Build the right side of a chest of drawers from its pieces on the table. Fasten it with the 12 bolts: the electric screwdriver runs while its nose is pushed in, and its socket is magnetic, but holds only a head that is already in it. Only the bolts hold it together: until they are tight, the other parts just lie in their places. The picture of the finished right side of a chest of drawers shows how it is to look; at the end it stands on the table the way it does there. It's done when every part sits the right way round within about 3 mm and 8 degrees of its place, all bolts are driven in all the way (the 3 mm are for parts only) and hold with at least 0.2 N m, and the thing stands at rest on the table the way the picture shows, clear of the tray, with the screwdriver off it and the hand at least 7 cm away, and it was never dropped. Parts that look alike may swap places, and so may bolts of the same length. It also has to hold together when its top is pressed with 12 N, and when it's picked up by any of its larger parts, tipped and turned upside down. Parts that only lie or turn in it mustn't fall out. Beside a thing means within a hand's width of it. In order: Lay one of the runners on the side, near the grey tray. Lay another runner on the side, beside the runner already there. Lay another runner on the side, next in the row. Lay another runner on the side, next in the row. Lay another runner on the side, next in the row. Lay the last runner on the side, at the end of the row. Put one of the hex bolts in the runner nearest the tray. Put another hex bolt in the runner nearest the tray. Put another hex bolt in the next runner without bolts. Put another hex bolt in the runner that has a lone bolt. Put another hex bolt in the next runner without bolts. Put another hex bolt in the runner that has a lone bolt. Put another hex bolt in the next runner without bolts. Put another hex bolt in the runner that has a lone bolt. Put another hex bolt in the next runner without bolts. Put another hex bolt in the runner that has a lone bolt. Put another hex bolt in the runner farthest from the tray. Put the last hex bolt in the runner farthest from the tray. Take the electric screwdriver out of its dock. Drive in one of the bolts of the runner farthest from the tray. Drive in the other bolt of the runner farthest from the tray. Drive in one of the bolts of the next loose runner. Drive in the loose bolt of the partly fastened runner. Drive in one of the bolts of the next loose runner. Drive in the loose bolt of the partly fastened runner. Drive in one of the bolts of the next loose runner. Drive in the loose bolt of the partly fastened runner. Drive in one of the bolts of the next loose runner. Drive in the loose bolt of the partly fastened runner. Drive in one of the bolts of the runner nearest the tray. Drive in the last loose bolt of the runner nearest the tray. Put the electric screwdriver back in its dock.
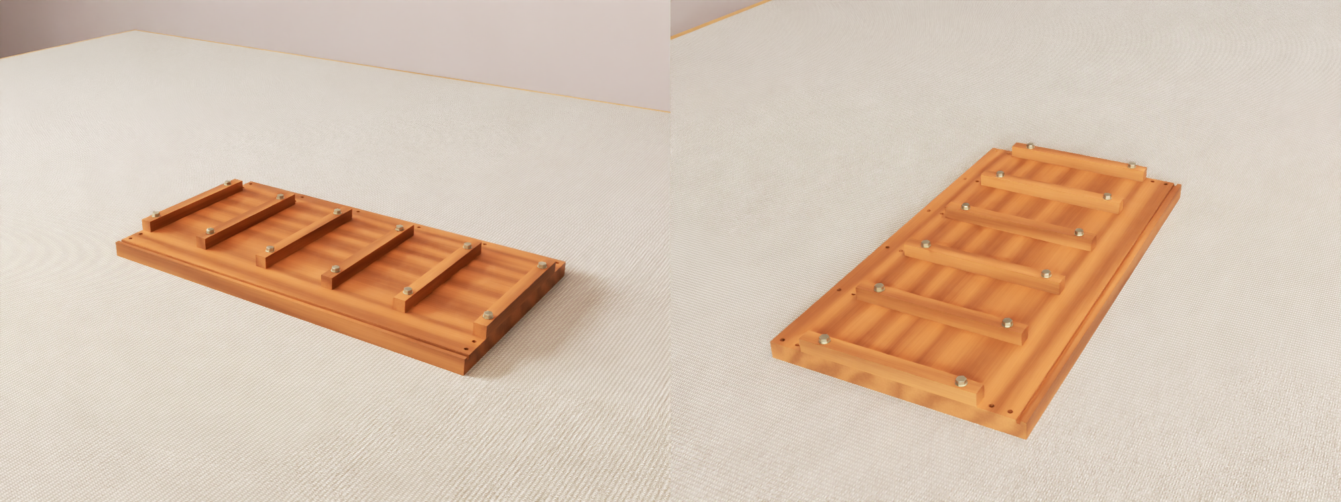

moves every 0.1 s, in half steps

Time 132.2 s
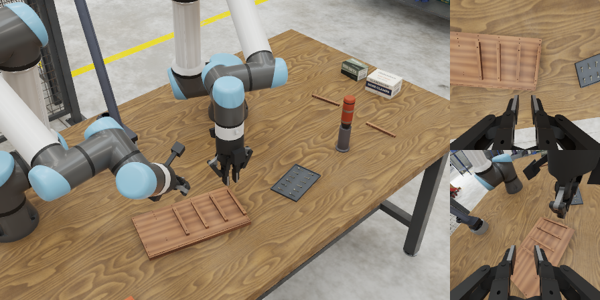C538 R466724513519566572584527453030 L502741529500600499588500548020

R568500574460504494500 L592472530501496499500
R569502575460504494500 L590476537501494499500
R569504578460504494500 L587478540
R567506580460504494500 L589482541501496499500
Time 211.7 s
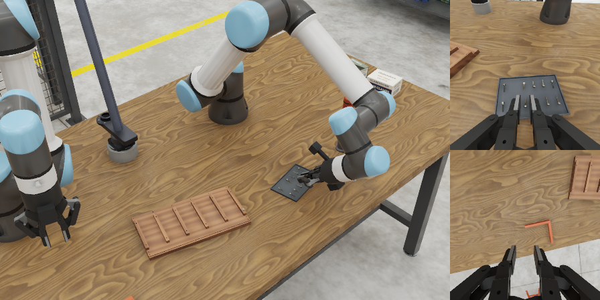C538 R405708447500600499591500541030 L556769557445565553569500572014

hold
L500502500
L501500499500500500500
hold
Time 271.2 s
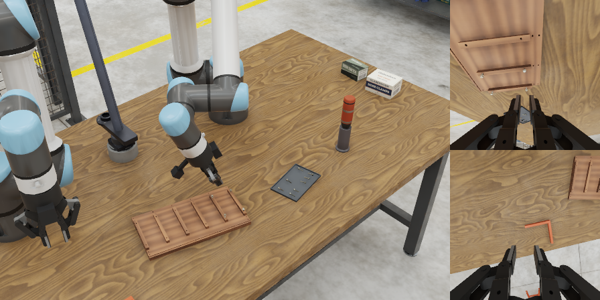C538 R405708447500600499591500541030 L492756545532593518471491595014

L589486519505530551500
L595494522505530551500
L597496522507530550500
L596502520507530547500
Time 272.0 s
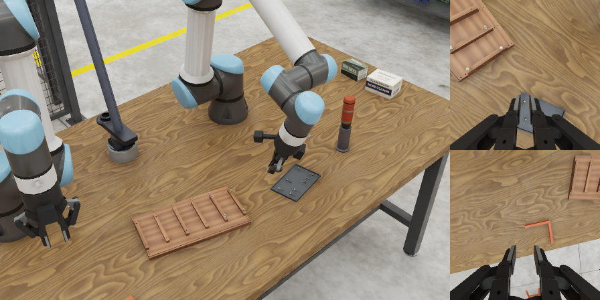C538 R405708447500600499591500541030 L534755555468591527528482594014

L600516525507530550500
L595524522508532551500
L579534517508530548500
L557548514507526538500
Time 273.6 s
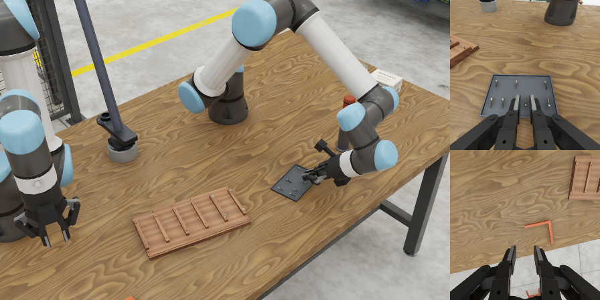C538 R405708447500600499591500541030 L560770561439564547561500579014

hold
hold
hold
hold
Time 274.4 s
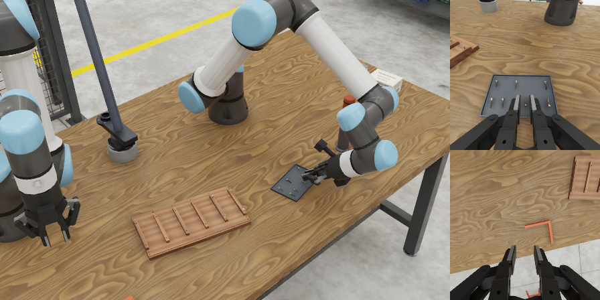C538 R405708447500600499591500541030 L560770561439564547561500579014

hold
hold
hold
hold
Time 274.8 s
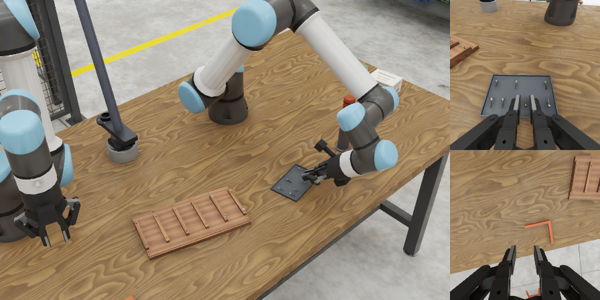C538 R405708447500600499591500541030 L560770561439564547561500579014

hold
L499504501500500500497
L497514506500496500500
L496522507500494500500
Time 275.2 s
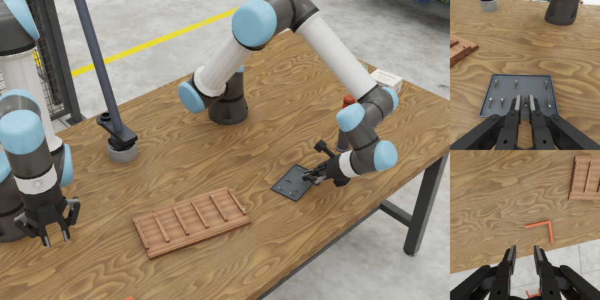C538 R405708447500600499591500541030 L559771561439564546560500580011

L496524504500494500500
L497520500
L500514500
L500508500500500500503
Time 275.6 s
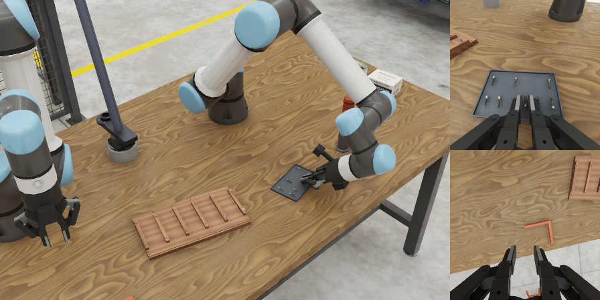C538 R405708447500600499591500541030 L559775562437564544558500582011

L500504500500500500497
hold
hold
L500504500499500499503
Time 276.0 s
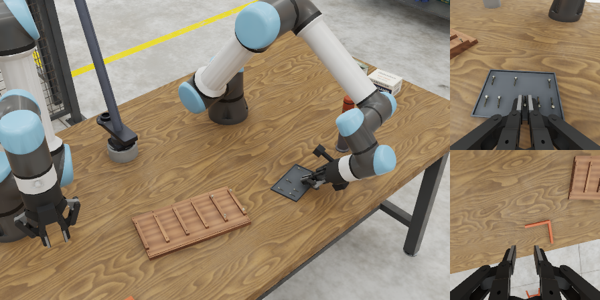C538 R405708447500600499591500541030 L559775562437564545558500582007

L500500500500500500500
hold
hold
hold
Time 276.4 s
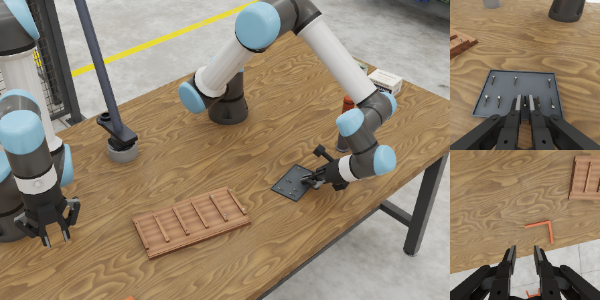C538 R405708447500600499591500541030 L559775562437564545558500582010

hold
hold
hold
L500502500
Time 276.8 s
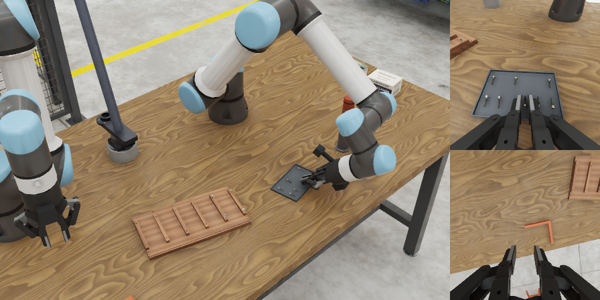C538 R405708447500600499591500541030 L559775562437564545558500582010

L501502501499500499500
hold
hold
hold
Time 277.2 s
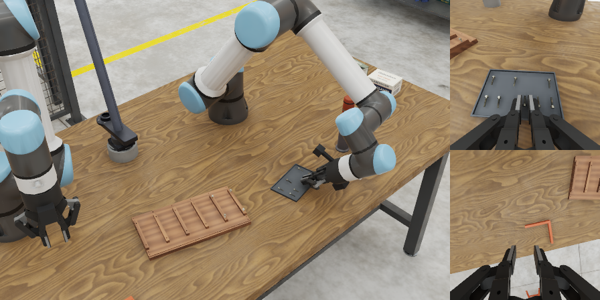C538 R405708447500600499591500541030 L559775562437564544558500582010

hold
hold
hold
hold
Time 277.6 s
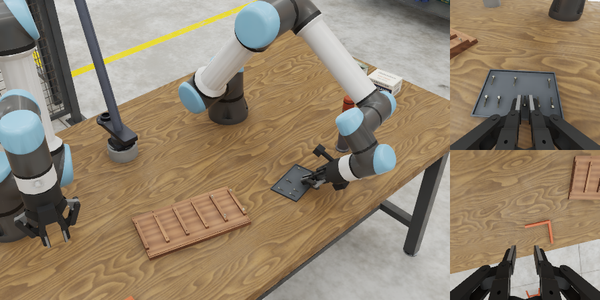C538 R405708447500600499591500541030 L559775562437564544558500582010

hold
hold
hold
hold
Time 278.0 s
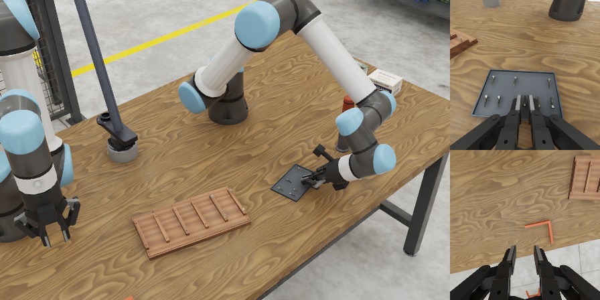C538 R405708447500600499591500541030 L559775562437564544558500582010

hold
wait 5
L500504500500500500495
L500504500500500500495
L500502500500500500495
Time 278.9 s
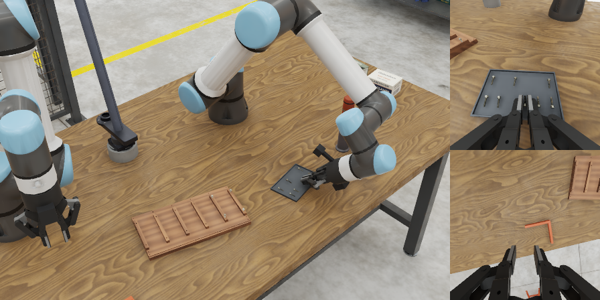C538 R405708447500600499591500541030 L559775562437564544558500582006

hold
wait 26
L499496501
L499484501
L494464497499498496500
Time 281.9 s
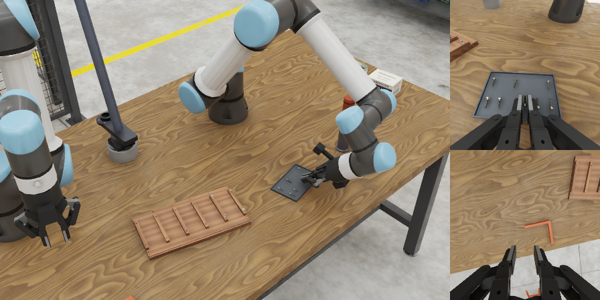C538 R405708447500600499591500541030 L559773562438564544558500582006

L487446493499494490500
L468438481499486479500
L444444466497478463500
L425454453496474453500
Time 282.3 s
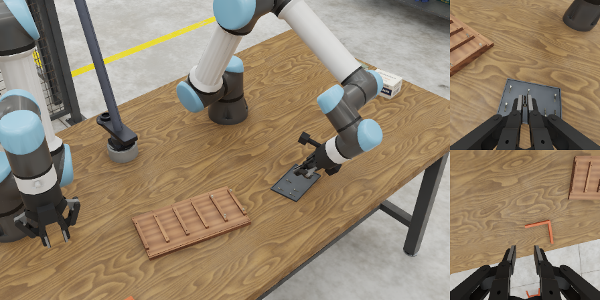C538 R405708447500600499591500541030 L550761556448577536546490588006

L414470450496472453500
L413478449495472455500
L414480447495474455500
L417486450495474458500
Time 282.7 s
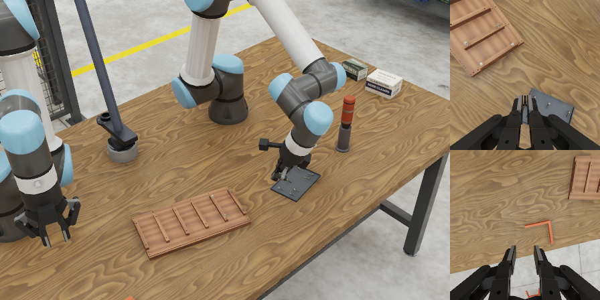C538 R405708447500600499591500541030 L531756545471592525522481596006

L413492451495474458500
L411496450495474458500
L410496449495474458500
L410498449495474458500
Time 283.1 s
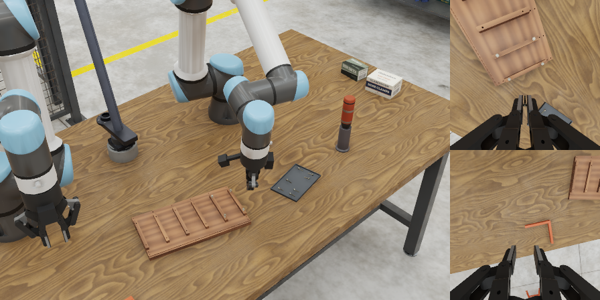C538 R405708447500600499591500541030 L512755534498598519497481598006

L411498450495476458500
L413502454496476456500
L415506457496474456500
L414516459495472455500
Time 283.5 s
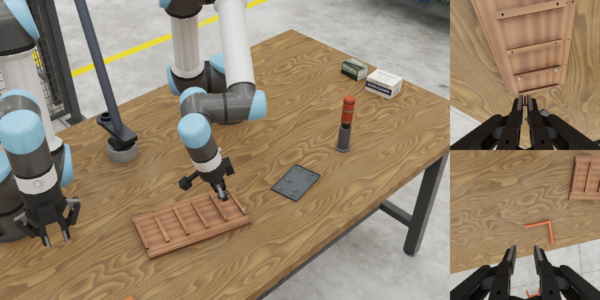C538 R405708447500600499591500541030 L492755524527595519472489595006

L415524457495472452500
L432536463496476456500
L452550471496480467500
L473550484497488480500
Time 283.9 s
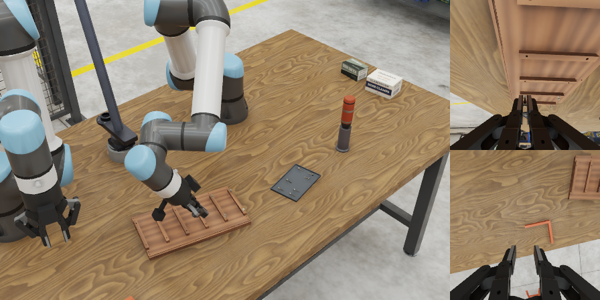C538 R406708447500600499591500541030 L479764517549584522455503589006

R500500500 L490538493
L497520497
L500508500
hold
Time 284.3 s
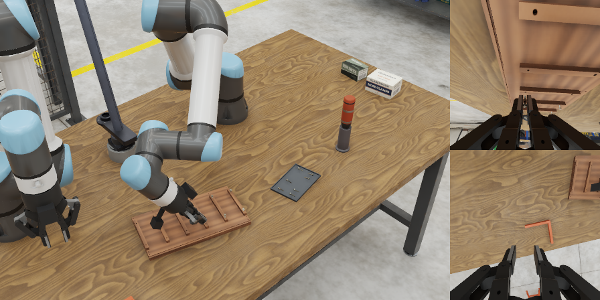C538 R405708447500600499591500541030 L478768516551583523455504589006

R500500500
hold
hold
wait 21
L500502500
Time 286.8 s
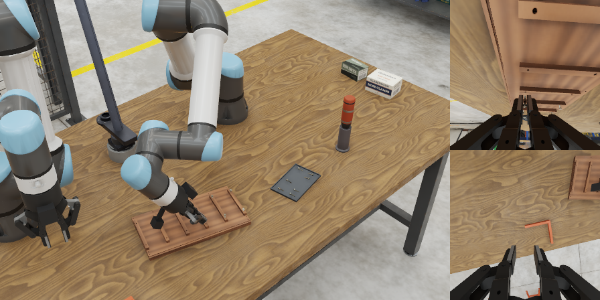C538 R405708447500600499591500541030 L478768516551583522455504589006

L499506501
L499508501
L500508500
hold
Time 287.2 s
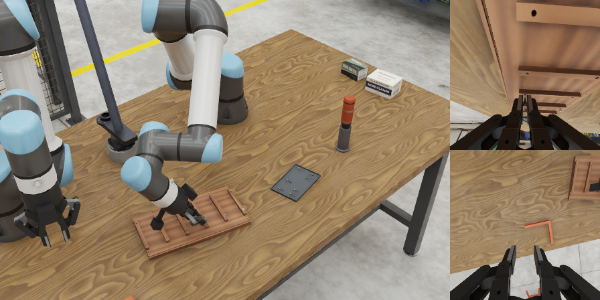C538 R405708447500600499591500541030 L478770516551583523455504589006

L501504499
hold
hold
L500500500
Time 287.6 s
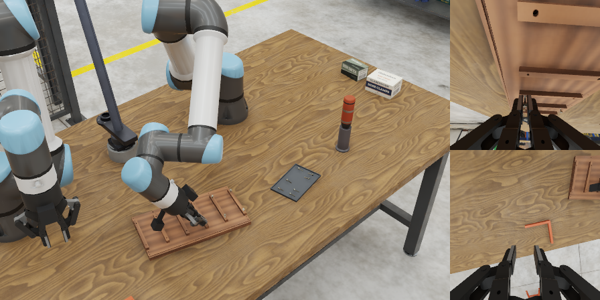C538 R405708447500600499591500541030 L478770516551583522455504589006

hold
hold
L500502500
hold
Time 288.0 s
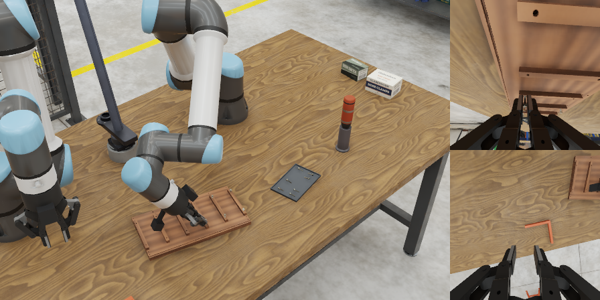C538 R405708447500600499591500541030 L478770516551583522455504589006

L500502500
L500502500
hold
hold
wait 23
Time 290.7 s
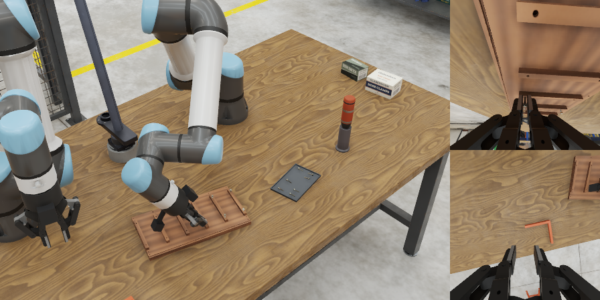C538 R405708447500600499591500541030 L478770516551583522455504589006

L499502499500498500500
L500504500
L500502500500500500508
L500500500
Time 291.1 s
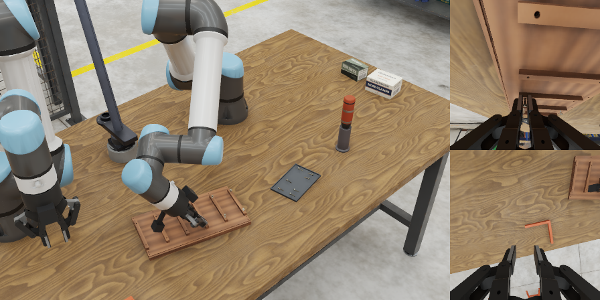C538 R405708447500600499591500541030 L478771516550583523454504589015

hold
hold
L500498500
L497488500
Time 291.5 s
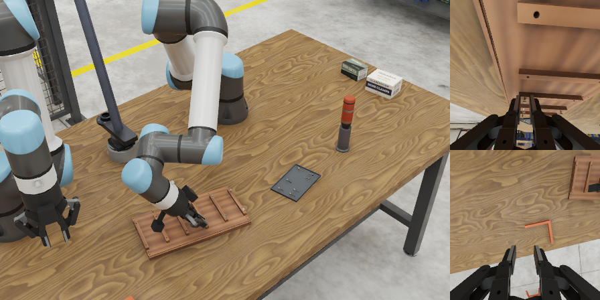C538 R405708447500600499591500541030 L478771516550583523454504589014

L497474500
L503458503503508503500
L510452507508516506500
L518458510511530511500
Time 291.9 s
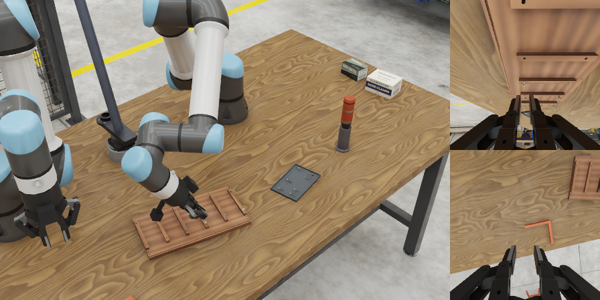C538 R405708447500600499591500541030 L479762517550584521462499593014

L524470513515544516500
L525478514518550516500
L528484517518554516500
L530486519517554514500
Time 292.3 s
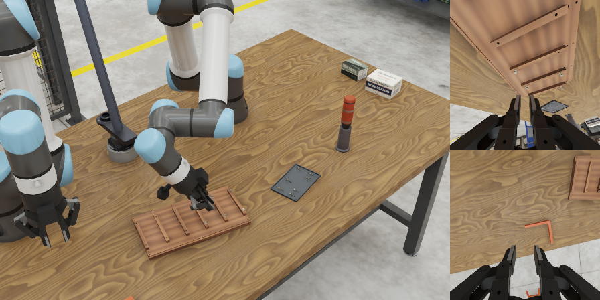C538 R405708447500600499591500541030 L485757521546588514501484599014

L531488517517554511500
L530490519517554509500
L530492521517554509500
L535494521516556507500
